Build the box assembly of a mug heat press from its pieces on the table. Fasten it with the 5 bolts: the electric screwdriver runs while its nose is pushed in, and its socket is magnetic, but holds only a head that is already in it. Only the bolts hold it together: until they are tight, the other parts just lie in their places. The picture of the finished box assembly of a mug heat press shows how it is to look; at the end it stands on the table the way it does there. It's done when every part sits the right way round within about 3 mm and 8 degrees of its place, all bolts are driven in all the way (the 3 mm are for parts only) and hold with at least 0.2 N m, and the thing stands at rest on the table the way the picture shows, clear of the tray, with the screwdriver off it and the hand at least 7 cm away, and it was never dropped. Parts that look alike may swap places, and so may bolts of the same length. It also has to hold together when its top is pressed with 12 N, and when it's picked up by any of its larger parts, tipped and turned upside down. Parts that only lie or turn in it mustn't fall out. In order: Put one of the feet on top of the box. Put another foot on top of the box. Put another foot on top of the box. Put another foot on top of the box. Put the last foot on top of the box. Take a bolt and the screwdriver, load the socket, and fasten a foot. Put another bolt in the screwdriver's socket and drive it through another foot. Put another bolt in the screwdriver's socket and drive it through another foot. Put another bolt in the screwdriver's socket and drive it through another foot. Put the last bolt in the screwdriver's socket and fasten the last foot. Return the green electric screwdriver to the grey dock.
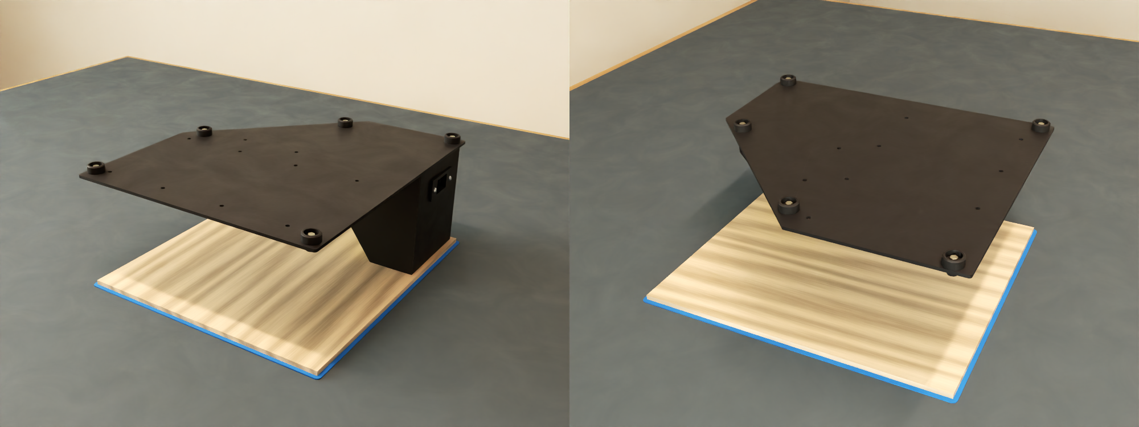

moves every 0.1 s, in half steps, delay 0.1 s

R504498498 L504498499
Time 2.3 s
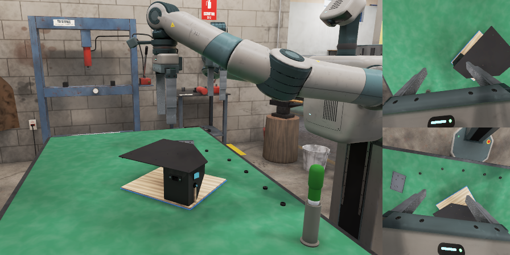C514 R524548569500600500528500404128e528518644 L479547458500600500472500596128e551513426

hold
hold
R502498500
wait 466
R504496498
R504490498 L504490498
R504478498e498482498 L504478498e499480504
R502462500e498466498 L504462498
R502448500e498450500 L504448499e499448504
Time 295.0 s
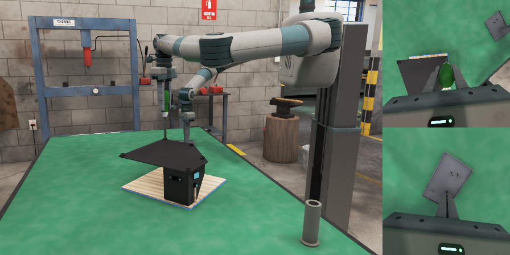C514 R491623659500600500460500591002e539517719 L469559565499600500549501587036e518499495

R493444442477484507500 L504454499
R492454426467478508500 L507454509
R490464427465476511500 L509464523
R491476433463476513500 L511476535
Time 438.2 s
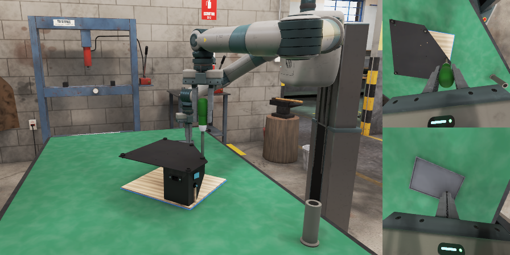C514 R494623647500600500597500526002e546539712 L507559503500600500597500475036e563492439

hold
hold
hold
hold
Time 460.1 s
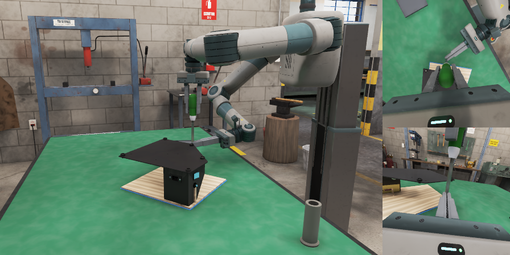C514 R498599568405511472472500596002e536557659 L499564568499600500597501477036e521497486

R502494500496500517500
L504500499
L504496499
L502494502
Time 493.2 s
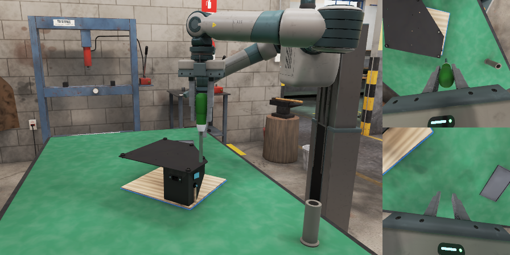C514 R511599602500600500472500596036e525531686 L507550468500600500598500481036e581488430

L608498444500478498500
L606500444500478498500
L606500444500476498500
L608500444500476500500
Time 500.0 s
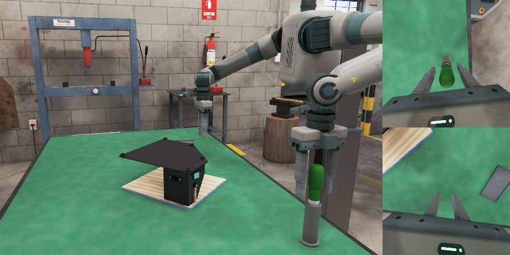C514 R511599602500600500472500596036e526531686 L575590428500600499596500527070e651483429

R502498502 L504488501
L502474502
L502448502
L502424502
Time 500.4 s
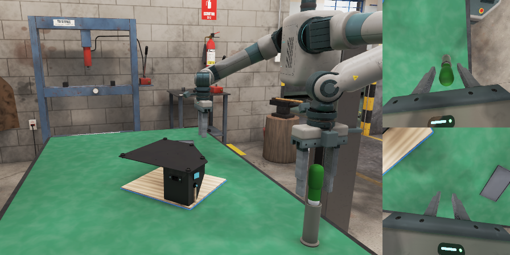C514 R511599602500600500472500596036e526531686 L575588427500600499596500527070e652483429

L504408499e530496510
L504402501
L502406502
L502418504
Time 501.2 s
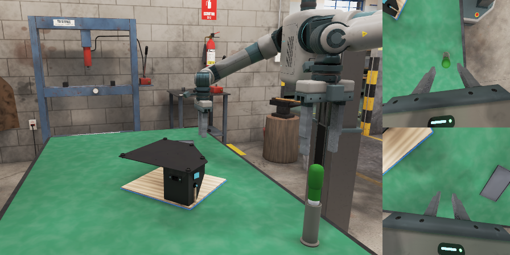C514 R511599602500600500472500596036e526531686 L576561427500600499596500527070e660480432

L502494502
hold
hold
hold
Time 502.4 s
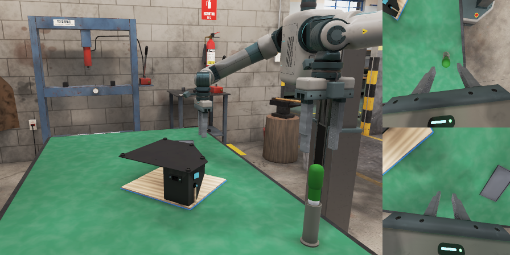C514 R511599602500600500472500596036e526531686 L576560427500600499596500528070e660481432

done
